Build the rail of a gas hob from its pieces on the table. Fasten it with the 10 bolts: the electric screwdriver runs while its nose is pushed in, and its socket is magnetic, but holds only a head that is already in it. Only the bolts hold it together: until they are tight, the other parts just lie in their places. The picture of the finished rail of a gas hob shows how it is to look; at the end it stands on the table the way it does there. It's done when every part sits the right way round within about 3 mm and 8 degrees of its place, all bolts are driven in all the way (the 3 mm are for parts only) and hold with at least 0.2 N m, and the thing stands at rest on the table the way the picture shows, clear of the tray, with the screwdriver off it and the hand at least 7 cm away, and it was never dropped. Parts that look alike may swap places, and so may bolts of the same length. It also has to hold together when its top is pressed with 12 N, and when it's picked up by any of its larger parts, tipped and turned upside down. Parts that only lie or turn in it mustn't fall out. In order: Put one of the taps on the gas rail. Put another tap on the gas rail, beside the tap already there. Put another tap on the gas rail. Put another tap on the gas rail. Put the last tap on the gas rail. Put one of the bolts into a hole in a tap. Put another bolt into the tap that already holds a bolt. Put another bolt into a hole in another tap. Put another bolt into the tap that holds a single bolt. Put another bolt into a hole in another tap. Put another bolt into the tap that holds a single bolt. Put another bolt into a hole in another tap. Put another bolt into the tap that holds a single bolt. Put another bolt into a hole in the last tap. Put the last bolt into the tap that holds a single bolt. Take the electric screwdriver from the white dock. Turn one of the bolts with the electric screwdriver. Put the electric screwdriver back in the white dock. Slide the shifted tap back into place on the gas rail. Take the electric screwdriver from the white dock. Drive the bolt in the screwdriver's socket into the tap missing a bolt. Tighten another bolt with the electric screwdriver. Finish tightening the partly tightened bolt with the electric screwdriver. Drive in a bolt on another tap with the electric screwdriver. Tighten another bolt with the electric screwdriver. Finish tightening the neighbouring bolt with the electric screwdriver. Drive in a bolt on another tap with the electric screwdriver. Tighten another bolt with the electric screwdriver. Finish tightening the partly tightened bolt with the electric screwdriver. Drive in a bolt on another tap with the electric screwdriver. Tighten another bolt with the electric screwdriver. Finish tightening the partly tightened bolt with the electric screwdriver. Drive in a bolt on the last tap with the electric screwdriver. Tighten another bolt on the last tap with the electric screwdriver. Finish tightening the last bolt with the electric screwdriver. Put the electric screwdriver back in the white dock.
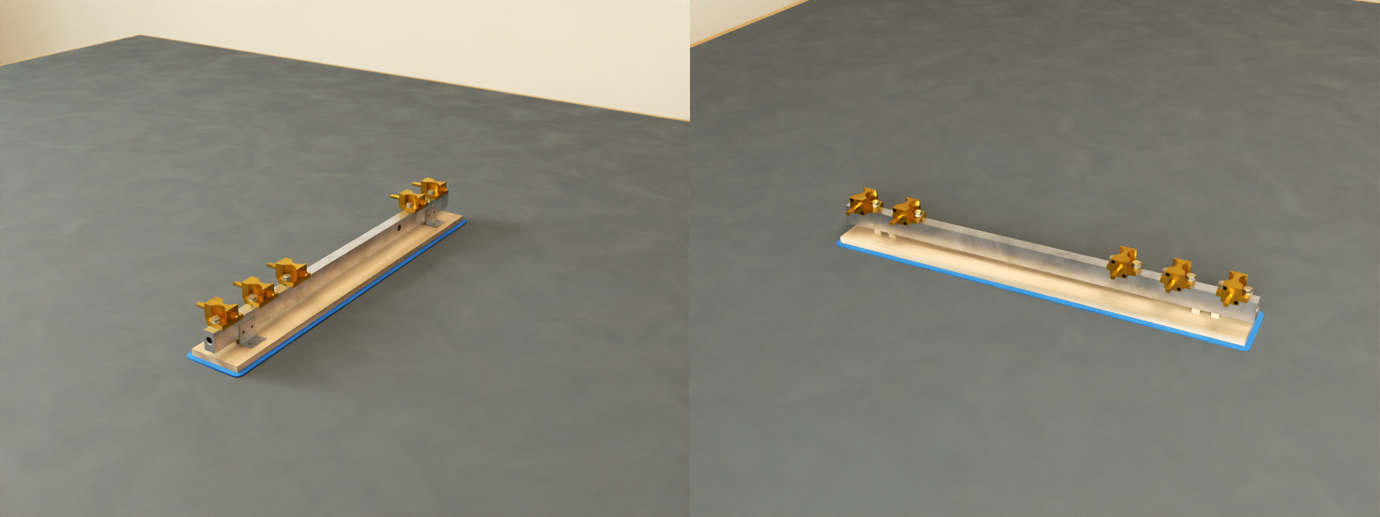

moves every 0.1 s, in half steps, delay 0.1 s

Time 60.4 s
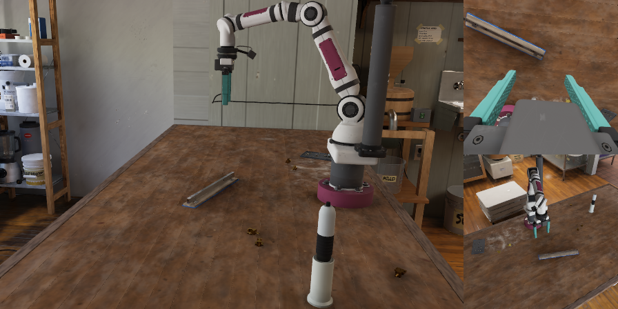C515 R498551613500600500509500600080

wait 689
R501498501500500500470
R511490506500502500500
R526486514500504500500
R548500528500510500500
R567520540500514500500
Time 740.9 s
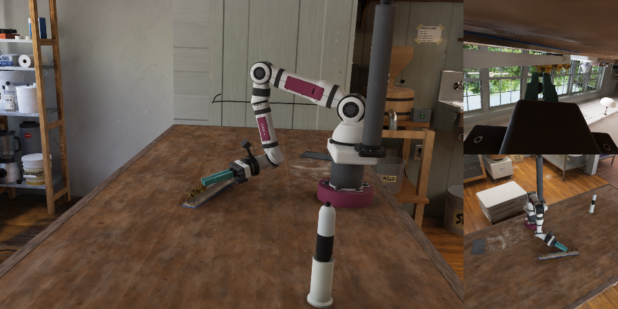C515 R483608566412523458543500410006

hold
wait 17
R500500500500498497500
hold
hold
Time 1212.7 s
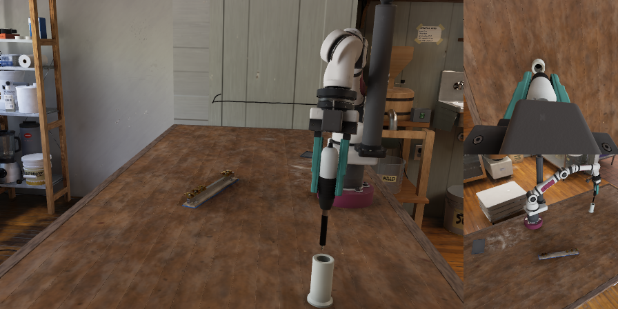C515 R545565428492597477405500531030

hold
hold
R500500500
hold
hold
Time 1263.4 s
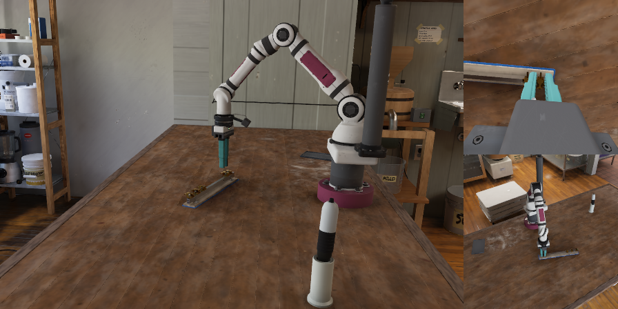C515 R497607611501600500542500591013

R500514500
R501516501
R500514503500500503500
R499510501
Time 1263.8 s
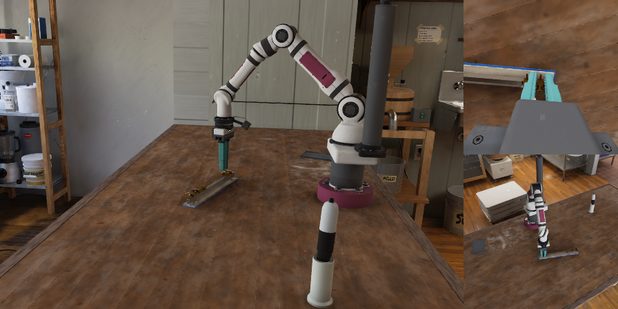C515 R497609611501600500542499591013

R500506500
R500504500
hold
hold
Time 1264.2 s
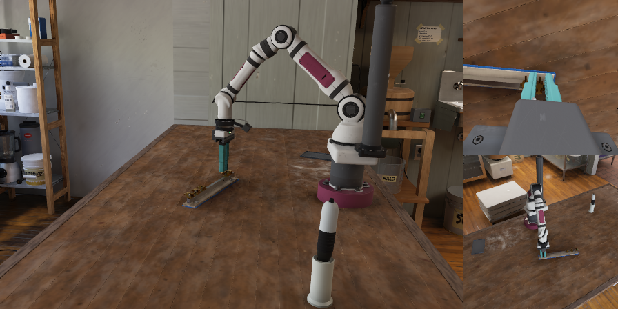C515 R497611612499600500542500591013

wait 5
R499502499500500497500
R500506497
hold
hold
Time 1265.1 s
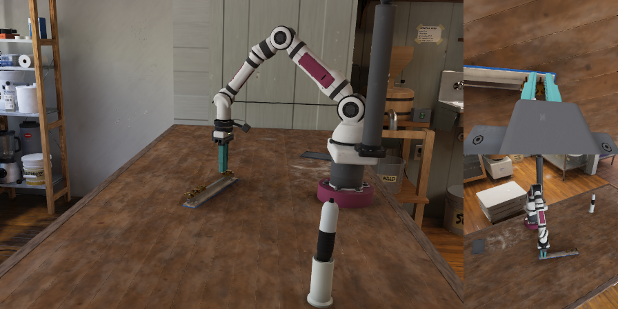C515 R497611611501600500542499591013

hold
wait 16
R500502500500500497500
R500502500500500494500
hold
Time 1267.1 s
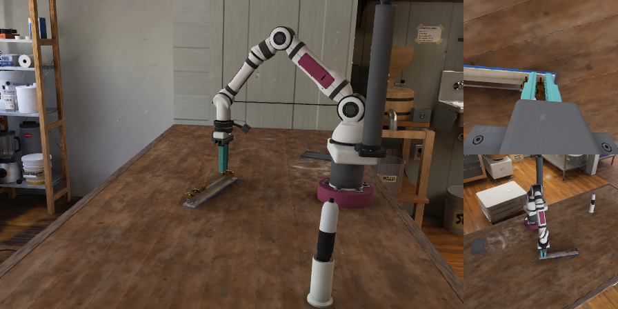C515 R497612611502600500542499591013

hold
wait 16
R499500501501500499500
R499500501504500499500
R500500500504500501500
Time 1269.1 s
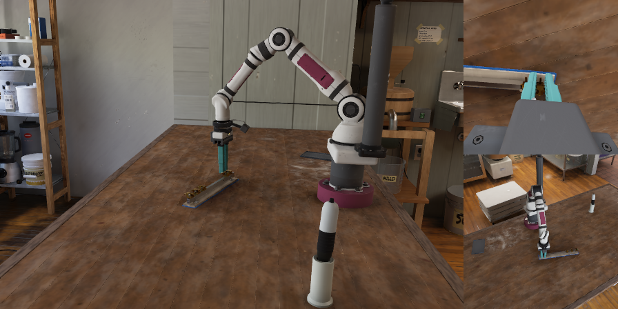C515 R497612611504600501542498591013

hold
hold
hold
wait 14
R500500500501500499487
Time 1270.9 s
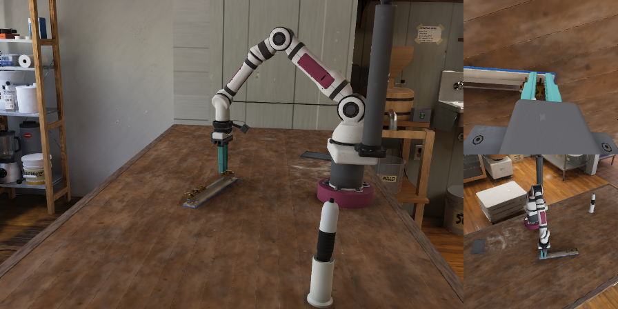C515 R497612611503600502542497591013

hold
R500500500500500500500
hold
hold
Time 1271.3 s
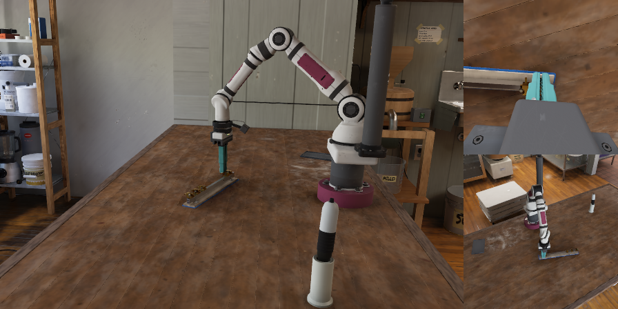C515 R497612611503600503542496591002

hold
hold
hold
hold
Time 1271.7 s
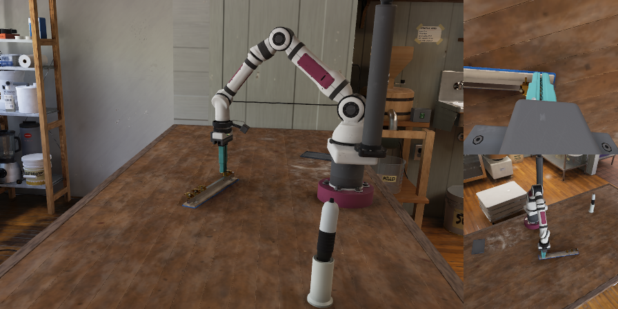C515 R497612611503600503542496591002

hold
hold
hold
hold
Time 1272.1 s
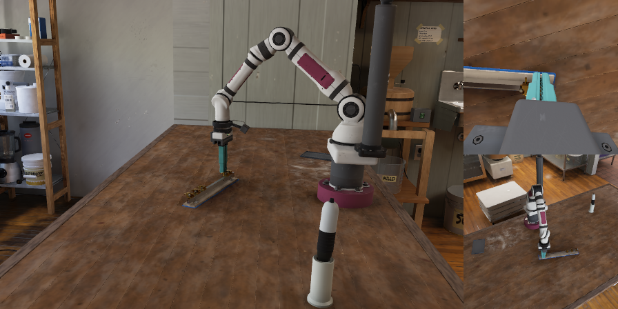C515 R497612611503600503542496591002

hold
hold
hold
hold
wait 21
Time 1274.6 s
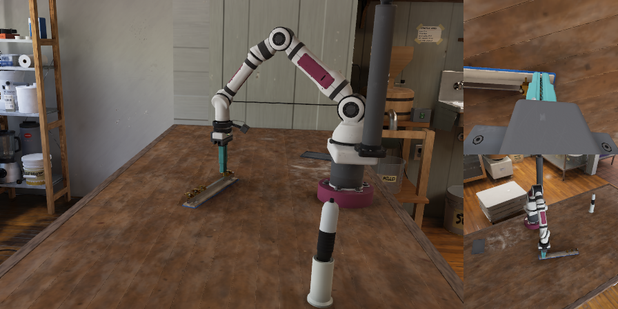C515 R497612611503600503542496591002

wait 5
R500498500
hold
R500498500
R499498501
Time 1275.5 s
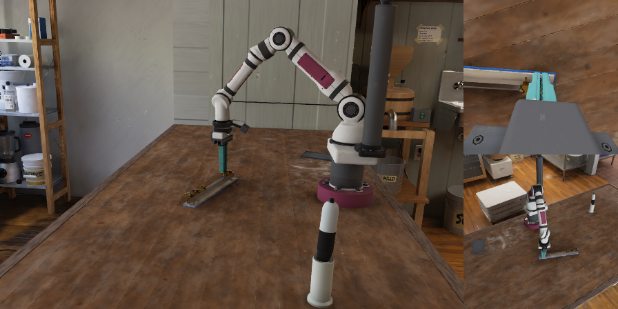C515 R497611611503600503542496591002

R500498503
R503500503
R503500503
R503500506
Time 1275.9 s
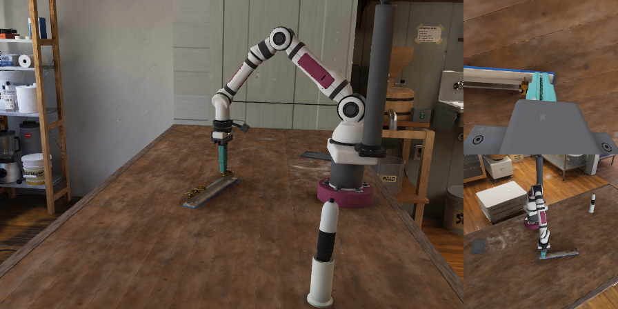C515 R497611612503600503542496591002

R503498508
R503498508
R503500506
R503500506
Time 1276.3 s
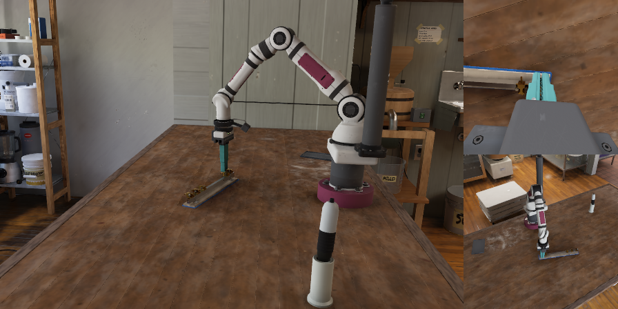C515 R498611613503600503542496591002

R503500506
R501500504
R501500504
R501500504
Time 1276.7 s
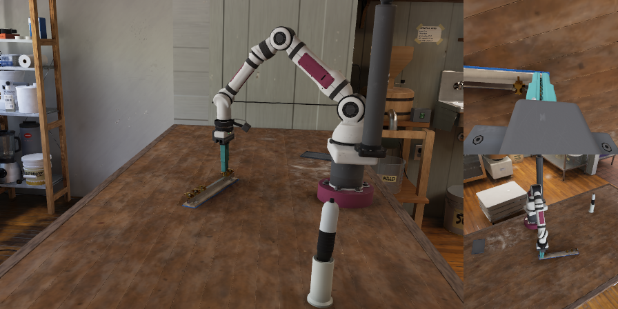C515 R498611614503600503542496591002

hold
hold
hold
hold
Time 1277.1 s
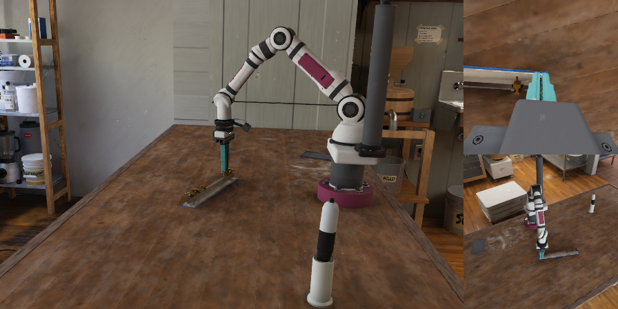C515 R498611615503600503542496591002

hold
hold
hold
hold
